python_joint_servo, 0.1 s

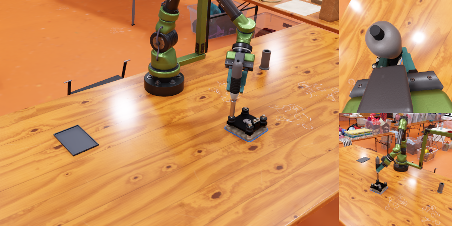R joints -25 10 0 123 -71 60 98, 385 24 161, 40 -51 -76, -79 -62 0, 33. Camera 1199 -852 815, -68 50 -54, 59 81 1
arm.servo_j([-0.428, 0.175, 0.001, 2.144, -1.236, 1.051, 1.704])
arm.gripper.move(0.033)

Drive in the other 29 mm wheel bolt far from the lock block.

arm.servo_j([-0.424, 0.180, 0.001, 2.144, -1.224, 1.039, 1.701])
arm.gripper.move(0.000)
